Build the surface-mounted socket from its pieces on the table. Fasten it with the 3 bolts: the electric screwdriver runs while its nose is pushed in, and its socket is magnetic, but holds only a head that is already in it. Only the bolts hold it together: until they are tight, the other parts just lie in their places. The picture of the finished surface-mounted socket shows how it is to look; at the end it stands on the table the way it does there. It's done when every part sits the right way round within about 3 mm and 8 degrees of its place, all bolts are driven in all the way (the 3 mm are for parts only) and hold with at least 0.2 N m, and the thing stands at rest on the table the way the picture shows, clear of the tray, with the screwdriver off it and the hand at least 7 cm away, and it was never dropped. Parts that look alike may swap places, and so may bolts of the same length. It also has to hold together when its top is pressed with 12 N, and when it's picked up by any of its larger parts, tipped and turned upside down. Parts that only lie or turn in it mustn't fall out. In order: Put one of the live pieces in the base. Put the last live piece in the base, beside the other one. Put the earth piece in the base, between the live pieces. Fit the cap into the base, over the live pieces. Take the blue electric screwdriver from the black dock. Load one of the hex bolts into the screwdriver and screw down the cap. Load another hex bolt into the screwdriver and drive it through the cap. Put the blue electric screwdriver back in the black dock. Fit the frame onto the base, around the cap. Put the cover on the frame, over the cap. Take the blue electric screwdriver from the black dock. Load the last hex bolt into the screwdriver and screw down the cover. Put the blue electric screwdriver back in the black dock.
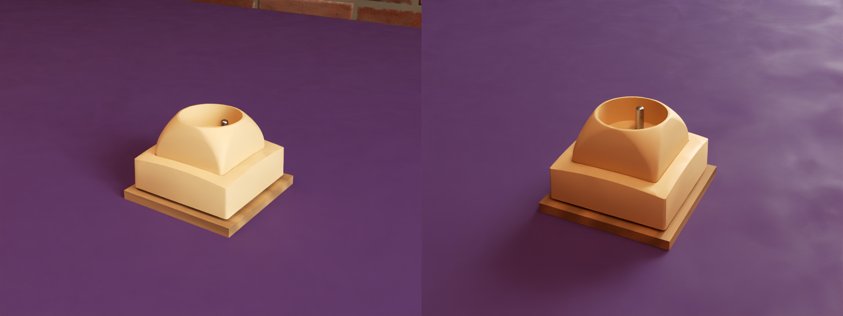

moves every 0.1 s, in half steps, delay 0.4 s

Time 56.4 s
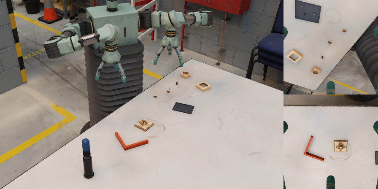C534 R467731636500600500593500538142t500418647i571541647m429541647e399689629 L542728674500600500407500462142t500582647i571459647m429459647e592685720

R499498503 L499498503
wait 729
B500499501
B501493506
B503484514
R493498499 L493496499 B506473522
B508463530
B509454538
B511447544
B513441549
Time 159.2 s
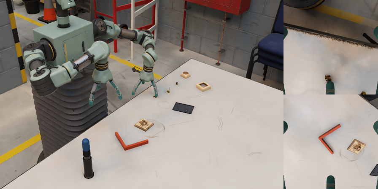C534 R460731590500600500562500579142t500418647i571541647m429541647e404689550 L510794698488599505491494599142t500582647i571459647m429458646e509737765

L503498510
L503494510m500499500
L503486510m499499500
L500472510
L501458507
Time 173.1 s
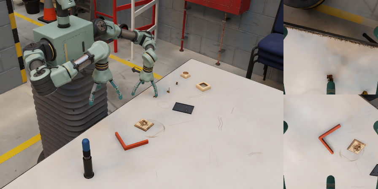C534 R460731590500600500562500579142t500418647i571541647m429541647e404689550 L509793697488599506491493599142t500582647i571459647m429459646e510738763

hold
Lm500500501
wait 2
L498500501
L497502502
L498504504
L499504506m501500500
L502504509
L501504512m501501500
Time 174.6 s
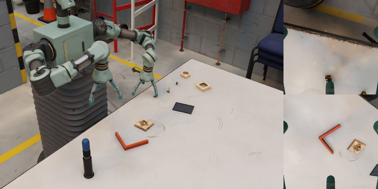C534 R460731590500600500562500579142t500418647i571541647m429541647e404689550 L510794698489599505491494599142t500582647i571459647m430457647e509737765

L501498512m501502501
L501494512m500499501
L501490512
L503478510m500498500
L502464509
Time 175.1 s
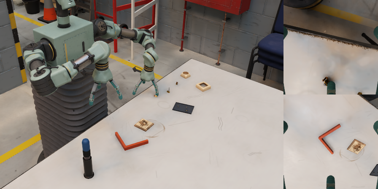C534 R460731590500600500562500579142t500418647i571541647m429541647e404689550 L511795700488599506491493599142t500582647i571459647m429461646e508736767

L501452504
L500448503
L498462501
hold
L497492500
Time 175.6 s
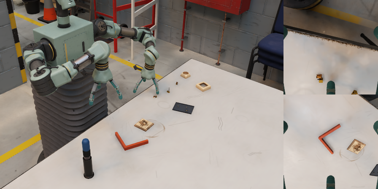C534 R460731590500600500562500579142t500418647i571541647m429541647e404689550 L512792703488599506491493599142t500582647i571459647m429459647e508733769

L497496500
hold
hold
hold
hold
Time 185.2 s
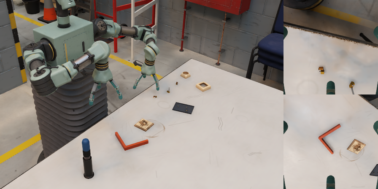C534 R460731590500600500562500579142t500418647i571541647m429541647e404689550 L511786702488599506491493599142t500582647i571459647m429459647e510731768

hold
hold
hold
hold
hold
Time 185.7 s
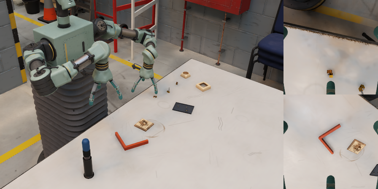C534 R460731590500600500562500579142t500418647i571541647m429541647e404689550 L509788697488599506493493600142t500582647i571459647m429459647e511735763

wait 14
L497498500
L499500498500498500500
L498504497500496503500
L498506497
L498508497
L499510498
L497510500
L497510500
L497510500
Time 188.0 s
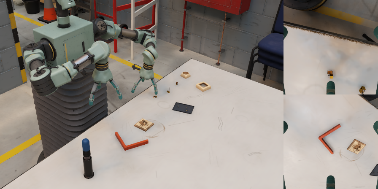C534 R460731590500600500562500579142t500418647i571541647m429541647e404689550 L509789697486599506492493599142t500582647i571459647m429459647e511736763

L498510501
L498508501
L497508500
L497506500
L497496500
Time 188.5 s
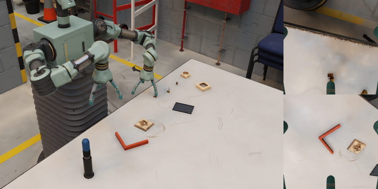C534 R460731590500600500562500579142t500418647i571541647m429541647e404689550 L509792697486599506491493599142t500582647i571459647m429459647e510737763

L498494501
hold
hold
Lm501500500
hold
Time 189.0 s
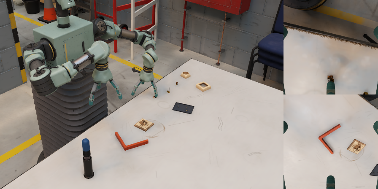C534 R460731590500600500562500579142t500418647i571541647m429541647e404689550 L509793697487599506491493599142t500582647i571459647m428459646e510738763

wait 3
L497498500
L497500500
L497502500
L497504502m500500501
L498504504
L499502508m501501501
L502502509
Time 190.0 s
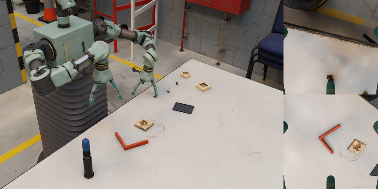C534 R460731590500600500562500579142t500418647i571541647m429541647e404689550 L509793697486599506491493599142t500582647i571459647m429459646e510738763

L503502510
L503502513
L501502514m500503501
L501502514m499504501
L503502513m499505501
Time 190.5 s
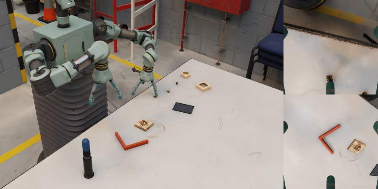C534 R460731590500600500562500579142t500418647i571541647m429541647e404689550 L509794697487599505492494599142t500582647i571459647m429457647e509738764

L503502513m500505501
L503498513m502503501
L501490512m502501500
L501476512m501498500
L501462507m500497499
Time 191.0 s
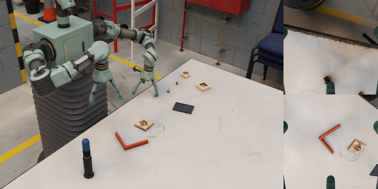C534 R460731590500600500562500579142t500418647i571541647m429541647e404689550 L510794700487599505492494599142t500582647i571459647m427459647e509736766

L501452504
L498450501
L498464501
hold
hold
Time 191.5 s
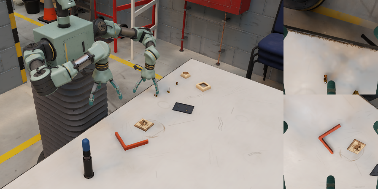C534 R460731590500600500562500579142t500418647i571541647m429541647e404689550 L511791702486599506491493599142t500582647i571459647m429460647e508734768

hold
hold
hold
hold
hold
hold
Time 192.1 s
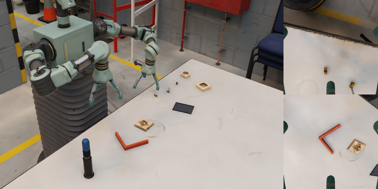C534 R460731590500600500562500579142t500418647i571541647m429541647e404689550 L512785702486599506491493599142t500582647i571459647m429459647e510731768

L497496500
hold
hold
hold
hold
L497498500
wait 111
Lt500497500i497502500m503502500
L502498499t500491503i489506504m511506504
L506498495500500497500t500481505i475514506m525514506
L514498489t500470504i462522503m538522503
L519500485t500470502i461523500m539523500
L526500482499500498500t500477498i470517495m530517495
L530502479498500497500t500481494i477514488m524514488
L531500478499500496500t500477490i481511486m519511486
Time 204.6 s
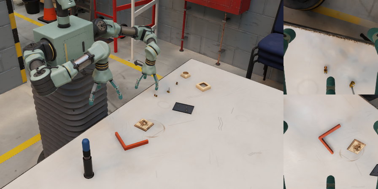C534 R460731590500600500562500579142t500418647i571541647m429541647e404689550 L513785702487599506491493599116t500569650i556467651m444468651e510731768

L531502478499500496500t500481491
L531502478499500496500t500506497i511494494m489494494
L531502478t500504494i513492495m487492495
L531500478499500496500t500502491
L531502478t500498495i497501497m502501497
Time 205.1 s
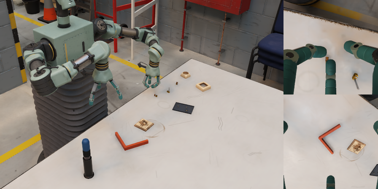C534 R460731590500600500562500579142t500418647i571541647m429541647e404689550 L519786697489599505491494599021t500529644i512493640m489493640e512732764

L528506481499500496500t500500495
L526510482t500496497i495503499m505503499
L517520486t500494498i495503500m504503500
L510526490499500498500t500493499i496503500m504503500
L502528496t500493500
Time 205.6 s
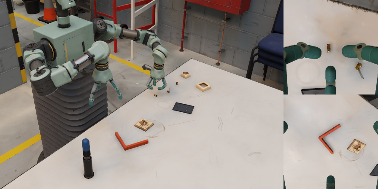C534 R460731590500600500562500579142t500418647i571541647m429541647e404689550 L527787693491599505491494599034t500529635i520488633m480488633e514734758

L499522498
L497512500t500495500
Lt500496500
Lt500498500
Lt500497498i495503497m505503497
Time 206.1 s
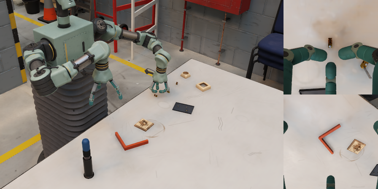C534 R460731590500600500562500579142t500418647i571541647m429541647e404689550 L530792690492600504491495599018t500521633i513493633m487493633e515736755

Lt500494495i490505493m510505493
Lt500498500i501499500m499499500
hold
hold
hold
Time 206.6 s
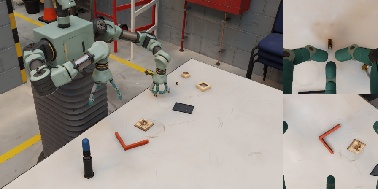C534 R460731590500600500562500579142t500418647i571541647m429541647e404689550 L530793690492600504491495599011t500516632i511494631m489494631e514737755

hold
Lm500500501
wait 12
L497498500
L497502500
L497508500
L497516500
L497522500
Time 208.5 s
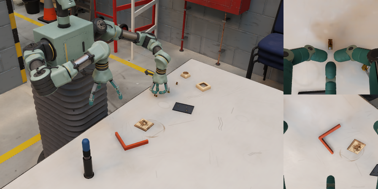C534 R460731590500600500562500579142t500418647i571541647m429541647e404689550 L530793690492600504491495599013t500514632i513493632m487493633e514737755

L496524501
L498522501499500498500
L497516502
L497510500
hold
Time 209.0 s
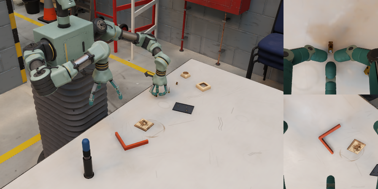C534 R460731590500600500562500579142t500418647i571541647m429541647e404689550 L530797690492600504491495599013t500514632i513493632m487493633e514739755

L497500500
hold
hold
hold
hold
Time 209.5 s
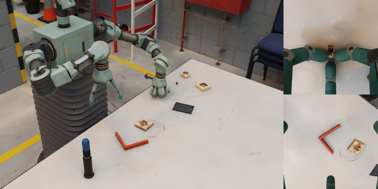C534 R460731590500600500562500579142t500418647i571541647m429541647e404689550 L530800690493600503491496600013t500514632i513493632m487493633e513741755

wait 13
Lt500499501i499501501m502501500
Lt500495500i496502500m505503499
Lm505503500
Lt500495500i496503500m505503500
Lt500500499i500501499m504502500
Li500501499m505503500
Lt500497498i496503497m502501498
Lt500494497i493504496m504502496
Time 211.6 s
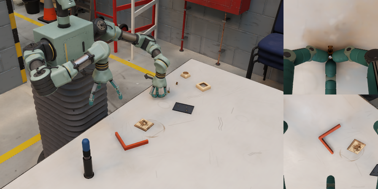C534 R460731590500600500562500579142t500418647i571541647m429541647e404689550 L530800690493600504491496600007t500511633i511493633m491495633e512741755

Lt500492496i491506494m505503494
hold
hold
hold
L497496500
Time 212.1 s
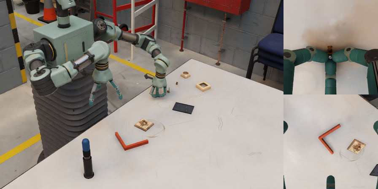C534 R460731590500600500562500579142t500418647i571541647m429541647e404689550 L530800690493600504491496600003t500511633i510492633m496497631e513741755

L497492500
L497486500
L497476500i493508493
L498470501
L498472501
L498478501
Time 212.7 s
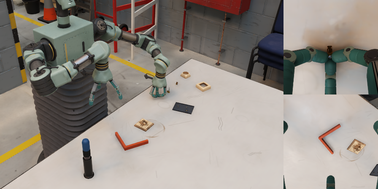C534 R460731590500600500562500579142t500418647i571541647m429541647e404689550 L530800690493600504491496600002t500510633i509492633m496498630e513741755

hold
hold
hold
hold
hold
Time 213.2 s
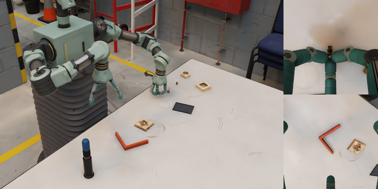C534 R460731590500600500562500579142t500418647i571541647m429541647e404689550 L530795690493600503491496600002t500510633i509492633m496498630e514738756

hold
hold
L497496500
Li493509493
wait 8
Li494509493
hold
hold
hold
hold
hold
hold
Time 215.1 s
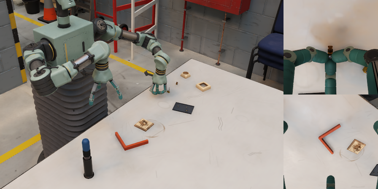C534 R460731590500600500562500579142t500418647i571541647m429541647e404689550 L530795690493600503491496600002t500510633i509492633m496498630e514738756

hold
Li494510493
hold
hold
Li494509494
Lt500493495
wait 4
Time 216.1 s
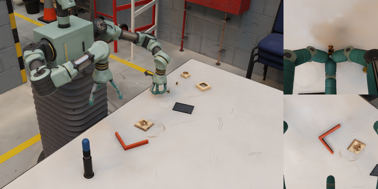C534 R460731590500600500562500579142t500418647i571541647m429541647e404689550 L530795690493600504491496600002t500511633i510493633m497498630e514738756

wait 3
Li494510494
hold
hold
Lm504502497
hold
L498488497
L495476494
L492458481500506500500
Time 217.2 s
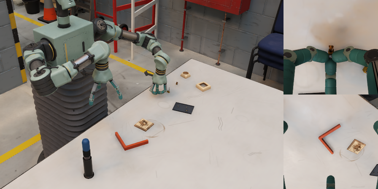C534 R460731590500600500562500579142t500418647i571541647m429541647e404689550 L530795690493600504491496600002t500511633i510493633m497498630e514738756

L486442466500512500500
L478440443500528500500e535470444
L471448421499544498500
L465464400499564498500
L459480387499578498500e538474386
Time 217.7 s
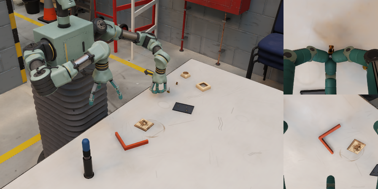C534 R460731590500600500562500579142t500418647i571541647m429541647e404689550 L529792689493600504492496600002t500511633i510493633m497498630e515737755

L459490380499586498500
L458496378499588498500
L458498378500590500500
L456498377500590500500
L456498377502590499500
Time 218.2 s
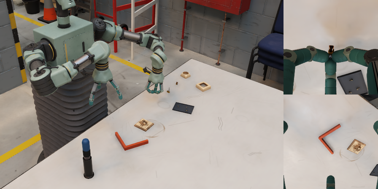C534 R460731590500600500562500579142t500418647i571541647m429541647e404689550 L524782671495600505528496596002t500511633i510493633m497498630e522732738

L456498377502590499500
L457500381503588500500
L458502385504586502500
L464512399504576502500m503502497
L470524417501562502500
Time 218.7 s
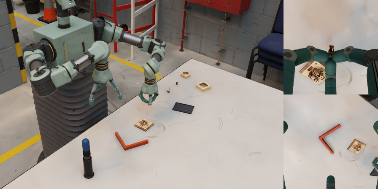C534 R460731590500600500562500579142t500418647i571541647m429541647e404689550 L515782644500600508583496556002t500511633i510494633m497498630e525727709

L480536445500542500500
L488542471500524500500
L495538491
L497528500
L500516503
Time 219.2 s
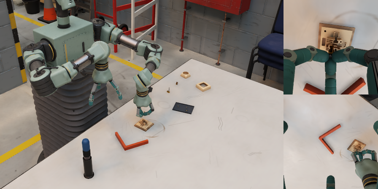C534 R460731589500600500562500579142t500418647i571541647m429541647e404689550 L507785620504599510600497498002t500511633i510494633m497498630e519722683

hold
hold
hold
L498496501
hold
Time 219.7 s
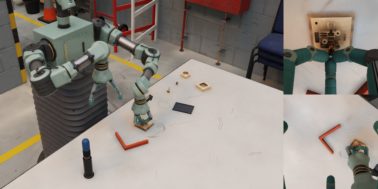C534 R460731589500600500562500579142t500418647i571541647m429541647e404689550 L505793616504599510599497487002t500511633i510494633m497498630e516726679

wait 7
Li493509493
hold
hold
hold
hold
hold
hold
Lt500493494
hold
hold
Lm503501498
hold
hold
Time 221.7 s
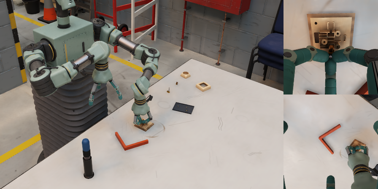C534 R460731589500600500562500579142t500418647i571541647m429541647e404689550 L505793615505599510599497487002t500511633i510494633m497498630e516726679

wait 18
Li493508493
hold
hold
hold
hold
hold
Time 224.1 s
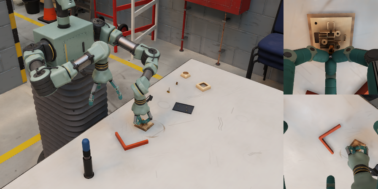C534 R460731589500600500562500579142t500418647i571541647m429541647e404689550 L505793615505599510599497487002t500511633i510494633m497498630e516726679

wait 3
Lm502502498
L500498503496494501500
L500498503492490503500
L501500502489486506500
L500500500489486506500
L500500500488484504500
L500498500488486504500
L500498503492490503500
hold
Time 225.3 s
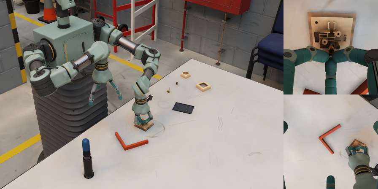C534 R460731589500600500562500579142t500418647i571541647m429541647e404689550 L506793615503600506600498492002t500511633i510494633m497498630e517727681

hold
hold
hold
hold
hold
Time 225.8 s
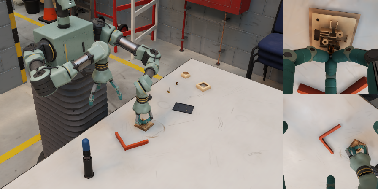C534 R460731589500600500562500579142t500418647i571541647m429541647e404689550 L506793615499600500600501501002t500511633i510494633m497498630e518730685

hold
hold
hold
hold
hold
hold
hold
Lm502501498
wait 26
L498498501494502505500
L500498503486504511500
L500500503486504511500
L500500503491504507500m502501499
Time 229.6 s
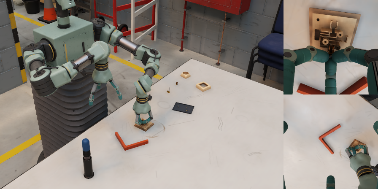C534 R460731589500600500562500579142t500418647i571541647m429541647e404689550 L506793615499600500600501501002t500511633i510494633m497498630e518730685

L497500502
hold
hold
L497498502
hold
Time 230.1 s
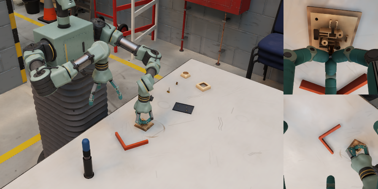C534 R460731590500600500562500579142t500418647i571541647m429541647e404689550 L506794615493600493600507498002t500511633i510494633m497498630e518733689

L501498502
Lt500493495
L502498499t500494496m503501498
hold
L500498500
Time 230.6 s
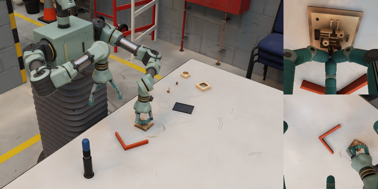C534 R460731589500600500562500579142t500418647i571541647m429541647e404689550 L505794615493599493600507498001t500510632i510494633m497498630e518733689

L498498501
L497498502
Lt500494497
L495498504
hold
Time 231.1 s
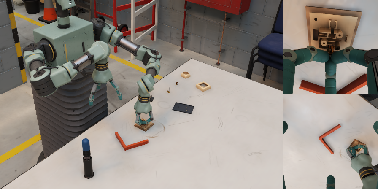C534 R460731589500600500562500579142t500418647i571541647m429541647e404689550 L506794615493600493600507498001t500510632i510494633m497498630e518733689

Li492507493m503502497
L500500503
hold
hold
L500500500t500495497
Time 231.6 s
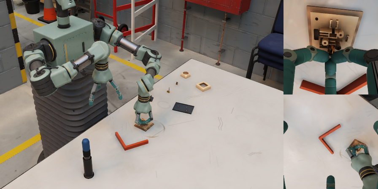C534 R460731589500600500562500579142t500418647i571541647m429541647e404689550 L505794615493600493600507498001t500509632i510494633m497498630e518733689

Lm504502497
L498500501
hold
hold
hold
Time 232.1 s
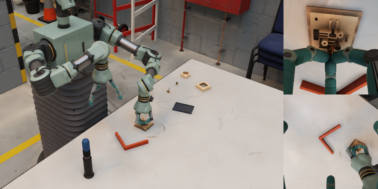C534 R460731589500600500562500579142t500418647i571541647m429541647e404689550 L505794615493600493600507498001t500509632i510494633m497498630e518734689

Lm504502496
hold
hold
hold
hold
hold
